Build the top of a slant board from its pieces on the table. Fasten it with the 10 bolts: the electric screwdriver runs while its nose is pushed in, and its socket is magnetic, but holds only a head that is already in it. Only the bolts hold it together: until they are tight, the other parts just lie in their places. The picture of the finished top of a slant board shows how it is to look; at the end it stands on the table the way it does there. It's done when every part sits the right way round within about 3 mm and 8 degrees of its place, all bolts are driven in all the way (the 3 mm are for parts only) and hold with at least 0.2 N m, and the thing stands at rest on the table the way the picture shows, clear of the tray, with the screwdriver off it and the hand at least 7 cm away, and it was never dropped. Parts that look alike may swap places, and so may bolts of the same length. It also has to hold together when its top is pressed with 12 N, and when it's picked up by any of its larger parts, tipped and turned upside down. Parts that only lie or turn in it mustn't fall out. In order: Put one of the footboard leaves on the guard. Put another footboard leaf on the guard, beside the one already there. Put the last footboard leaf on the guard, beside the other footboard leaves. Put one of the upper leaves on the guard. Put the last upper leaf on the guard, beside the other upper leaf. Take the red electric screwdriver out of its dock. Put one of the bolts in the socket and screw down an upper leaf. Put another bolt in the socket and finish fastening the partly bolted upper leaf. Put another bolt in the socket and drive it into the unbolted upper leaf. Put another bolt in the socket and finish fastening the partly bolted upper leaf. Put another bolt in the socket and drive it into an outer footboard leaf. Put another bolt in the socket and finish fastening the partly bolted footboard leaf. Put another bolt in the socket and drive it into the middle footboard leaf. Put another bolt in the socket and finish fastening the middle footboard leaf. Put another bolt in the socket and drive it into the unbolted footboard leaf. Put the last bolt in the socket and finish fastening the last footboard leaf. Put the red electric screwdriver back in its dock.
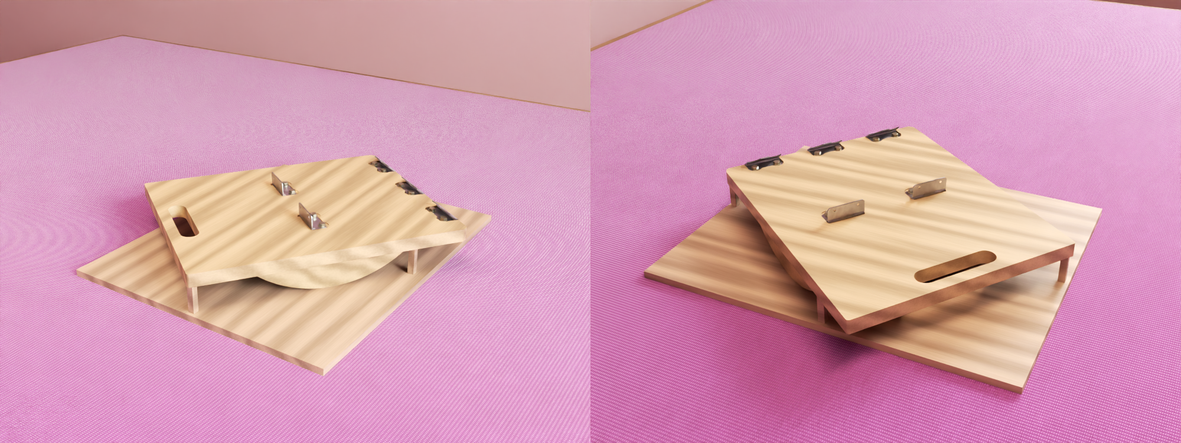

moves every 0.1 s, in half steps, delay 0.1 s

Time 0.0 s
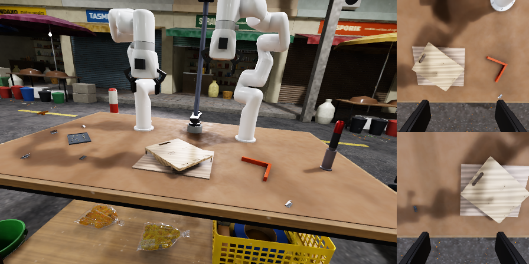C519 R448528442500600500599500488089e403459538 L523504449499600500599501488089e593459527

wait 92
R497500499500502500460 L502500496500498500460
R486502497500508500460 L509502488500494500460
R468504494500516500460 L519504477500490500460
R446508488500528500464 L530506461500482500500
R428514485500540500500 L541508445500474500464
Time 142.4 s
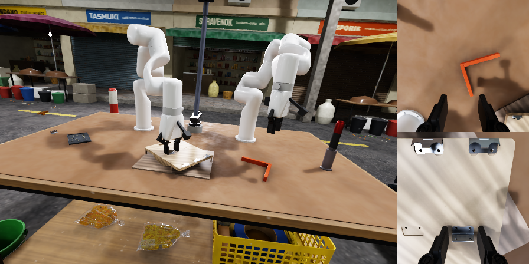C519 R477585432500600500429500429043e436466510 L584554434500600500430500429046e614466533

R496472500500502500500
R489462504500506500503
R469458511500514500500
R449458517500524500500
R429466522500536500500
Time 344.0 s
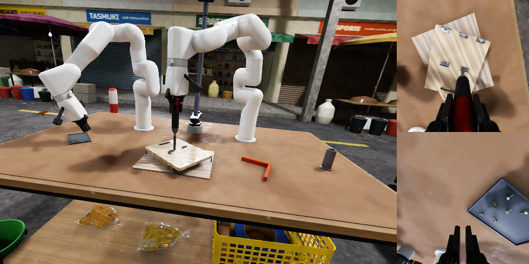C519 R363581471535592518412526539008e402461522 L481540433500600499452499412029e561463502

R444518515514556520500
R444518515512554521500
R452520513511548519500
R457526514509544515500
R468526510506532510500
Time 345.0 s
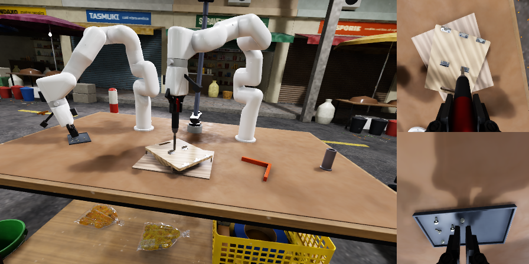C519 R345592476525596513450501587008e396464516 L481540433500600499452499412029e561463502

hold
hold
hold
hold
hold
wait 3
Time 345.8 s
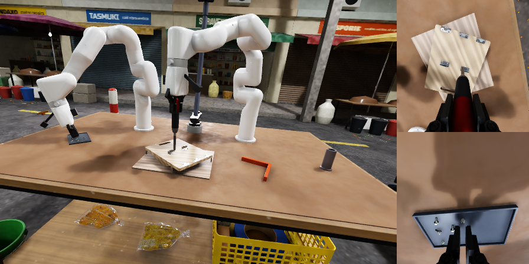C519 R345592476525596514450501587008e396464516 L481540432500600499452499412029e561463502

hold
hold
hold
hold
hold
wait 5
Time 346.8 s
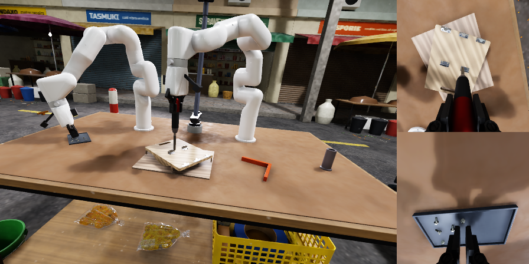C519 R345592476525596513450501587008e396464516 L481540432500600499452499412029e561463502

hold
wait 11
R500500500499500503500
R500502500495498508500 L500502500
R500504500493496511500 L500504500
R500506500
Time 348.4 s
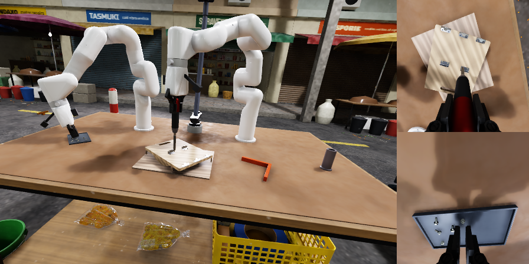C519 R345592477522597512450501586008e397464517 L481540432500600499452499412029e561463502

R501508502 L500502500
R501508502 L500502500
R500508500 L500504500
L500504500
R500502500 L500504500
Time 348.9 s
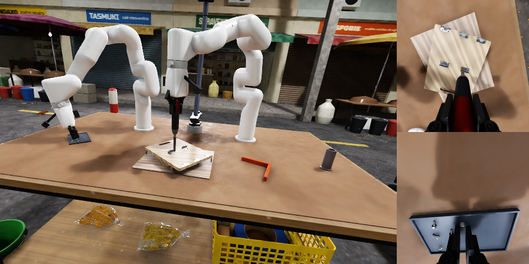C519 R345594477519598511449500586008e397464517 L481542432500600499452499412029e561463502

L499504498
L499504498
L500502500
R500502500500500500495
hold
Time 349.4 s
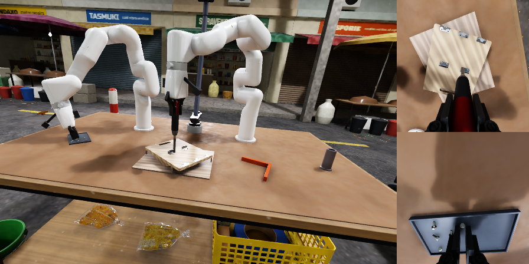C519 R345594477519598511449500586008e397464517 L481543432500600499453499412029e560463502

hold
hold
hold
hold
hold
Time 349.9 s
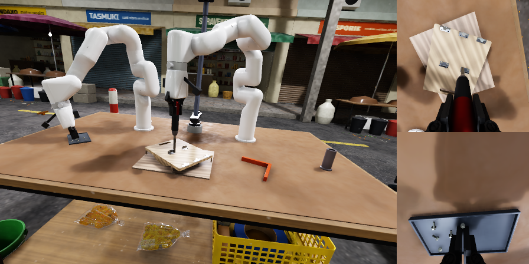C519 R345595477519598511449500586002e397464517 L481543432500600499452499412029e560463502

hold
hold
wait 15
R503500501
R503492501 L500502500
R503484498500496500500 L501504502
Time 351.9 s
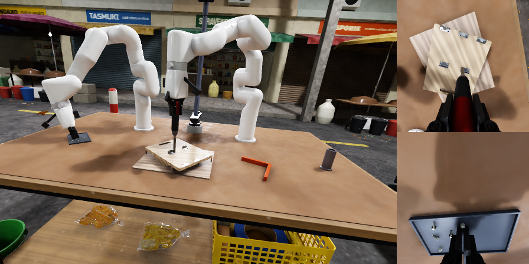C519 R345594477519598511449500586002e397464517 L481543432500600499452499412029e560463502

R507472496499488498500 L501506502
R517468494497480495500 L501510502
R532468490495468491500
R544472488494456487500 L500510500
R551474483492450486500 L501510502
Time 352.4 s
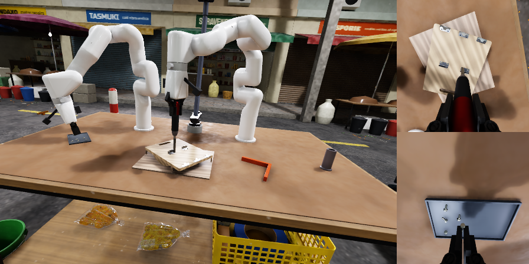C519 R349588475520597511436505577002e401462522 L481543432500600498453499412029e560463502

R553480484491446485500 L501512502
R556484485491444485500
R556484485490444483500
R558482484487444482500
R556486485487446482500
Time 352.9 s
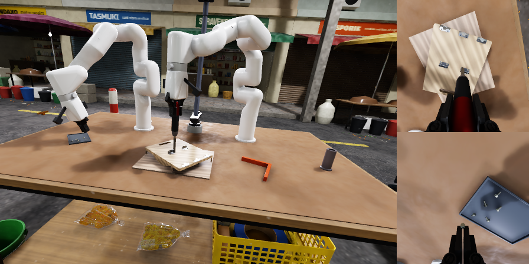C519 R364582471527595515408520534002e406460525 L481544433500600498453499412029e560463502

R555488483487448482500
R555488483487448482500
R557488482484446482500 L500510500
R558490484484446482500
R558492484484448482500
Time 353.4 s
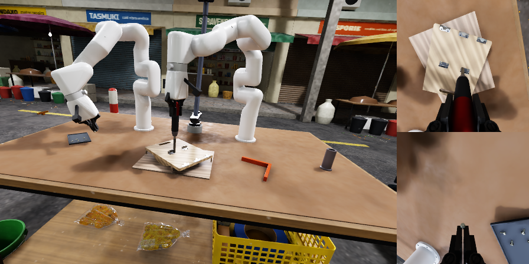C519 R380578466534592518409537481002e409459527 L481544432500600499453499412029e560463502

R558494484483448480500 L501510502
R557494482480448479500
R558496484480448479500
R555496483479450480500
R558498484479450480500
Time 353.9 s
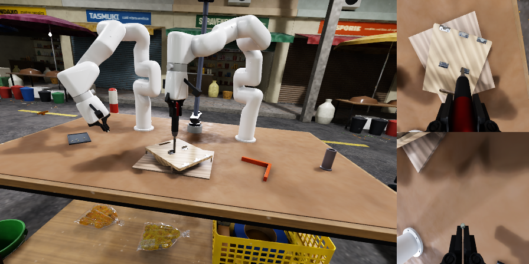C519 R395577461541589520438543435002e410459526 L481544432500600499453499412029e560463502

R558500484479450480500
R561502484478450478500
R561502484478450478500
R558504484476452479500
R561506482475450478500
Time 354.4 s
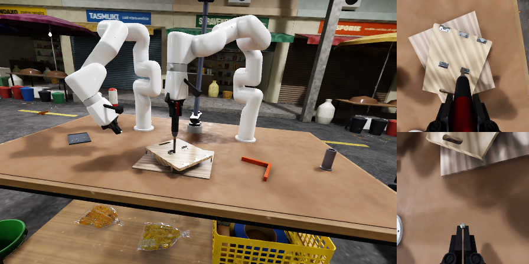C519 R411577457547585523484534407002e411460523 L481544432500600499453499412029e560463502

R557506482475454478500 L502510499500500500500
R558506484475454478500
R556508488476458479500
R548510490481468484500 L501508502
R537510496486478488500
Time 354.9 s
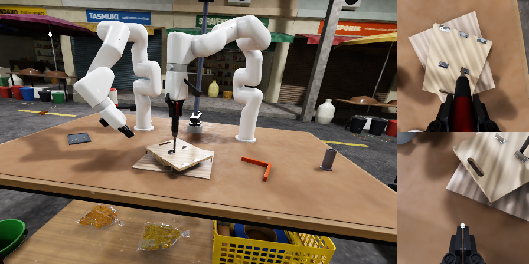C519 R427578452552581525531509405002e411461518 L481544432500600499453499412029e560463502

R525508499491488494500
R514508503496496498500
hold
hold
hold
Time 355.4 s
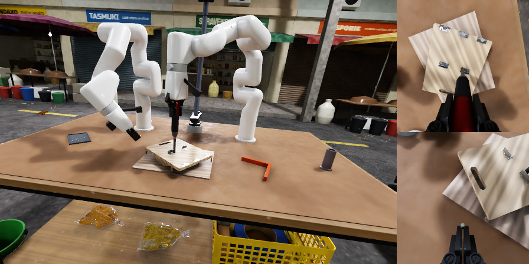C519 R433580452554580525542500409002e412462516 L481544432500600498453499412029e560463502

hold
hold
hold
hold
hold
hold
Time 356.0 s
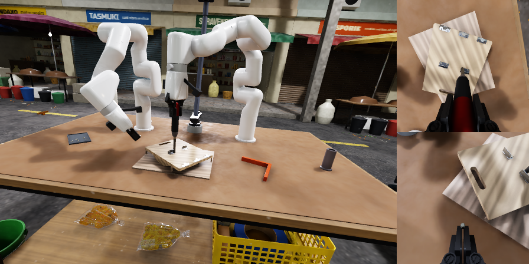C519 R433580452554580525542500409002e412461516 L481544433500600498453499412029e560463502

hold
hold
L502506499500498500500
L502502499500494500500
L500498500500492500500
L500494500
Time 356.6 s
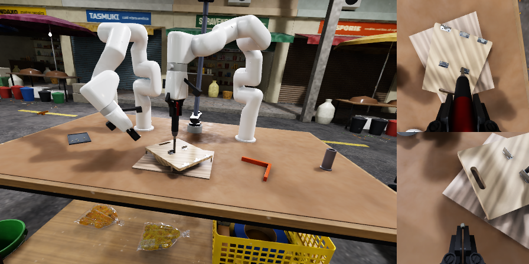C519 R433580452554580525542500409002e412461516 L481544432500600499455499411029e560463502

L500490500
hold
hold
hold
hold
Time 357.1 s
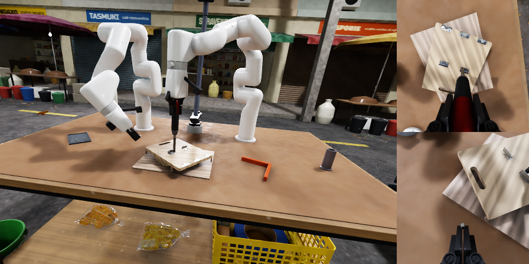C519 R433580452554580525542500409002e412461516 L481543432500600498456499410029e560463502

hold
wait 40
L500496500
L500490500
L498478501498502501500
L494466506498510504500
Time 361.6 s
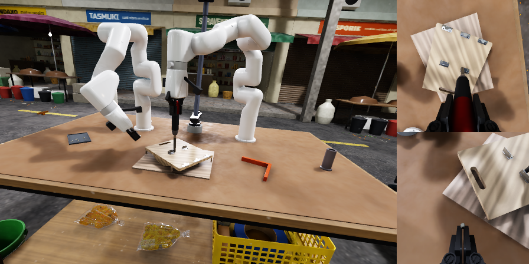C519 R433580452554580525542500409002e412461516 L481543432500600499456499410029e560463502

L488456512499518505500
L484452519495530508500
L479450527492540510500
L472448535489548513500
L471458541489552513500
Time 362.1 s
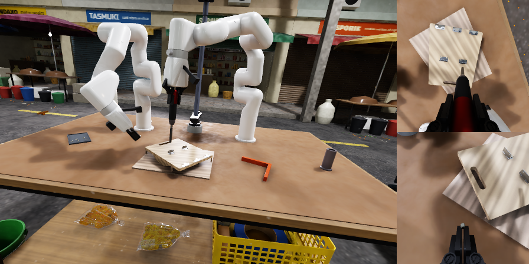C519 R433580452554580525542500409002e412461516 L477531437493600495438492422029e564461506

L467466546485554514500
L466474548484552512500
L464484549483552510500
L466494548481550511500
L462508553478552511500
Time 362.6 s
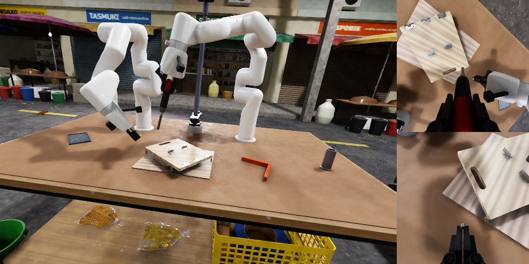C519 R433580452554580525542500409002e412461516 L468523449478597489410475463029e571458514

L463518550477550509500
L468528540479544508500
L472530531482536509500
L477532521487526506500
L483526510492514502500
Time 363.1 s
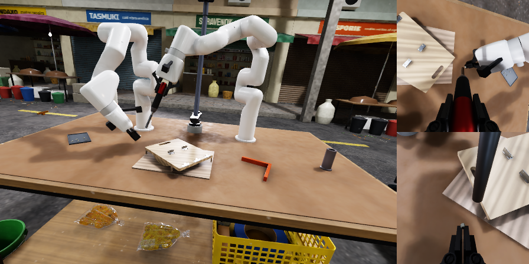C519 R433580452554580525542500409002e412461516 L460527460465592483406465507029e575458518

L489518502497506502500
L494512501
L499506498
hold
hold
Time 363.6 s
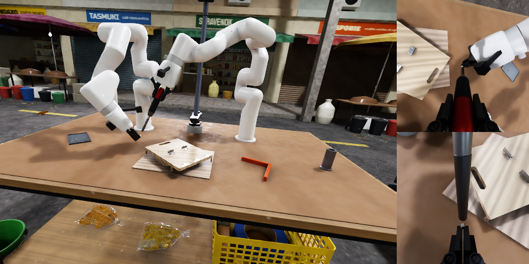C519 R433580452554580525542500409002e412461516 L457533462461590482408464518029e573458517

L500498500
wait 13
L497506499
L493514497
L493516497
L493510497
R500498500 L495508499
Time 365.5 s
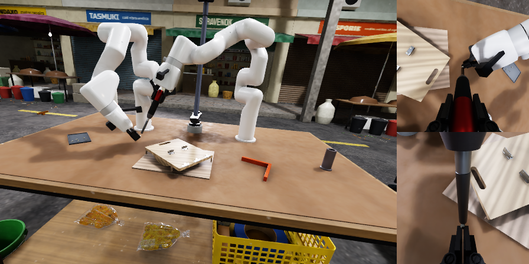C519 R433580452554580525542500409002e412461516 L456536462461590482408464518029e572458516

L497510499
L497504499
L497504499
hold
L500502500501496502500
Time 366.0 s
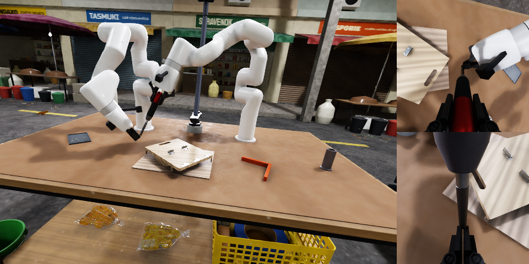C519 R433580452554580525542500409002e412461516 L454538462461590482408464518029e570459515

L500502500508478505500
L500502500517460509500
L500502500520452509500
L499502498521450511500
L500502500520450509500
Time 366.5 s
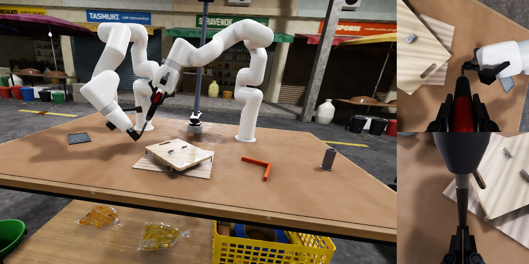C519 R433580452554580525542500409002e412461516 L455538462461590482409459490029e570459515

L501502497521450511500
L500500500519452512500
L500498500520450509500
L500498500520450509500
L499500498521450511500
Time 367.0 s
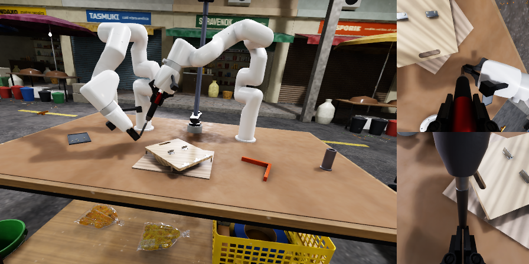C519 R433580452554580525542501409002e412461516 L455539462462590481429458443029e570459515

L500500500521452511500
L501500502517456509500
L500500500
hold
L499500498500502500500
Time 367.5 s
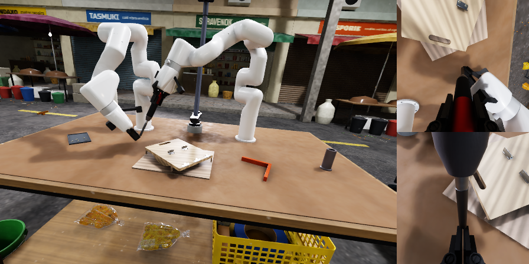C519 R433580452554580525542501409002e412461516 L455539462462591481460466415029e570459515

hold
hold
hold
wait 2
R502500499500500500514
R502500499500500500503
